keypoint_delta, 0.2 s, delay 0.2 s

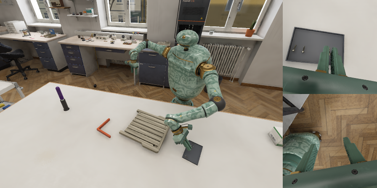R -78 672 1335, 0 100 0, -62 1 78, 58. L 299 764 488, 55 72 -42, -60 -1 -80, 6. Base. Camera 823, 0 58 81, 100 0 0

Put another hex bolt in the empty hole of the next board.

R500500500 L491459529425558565417558556
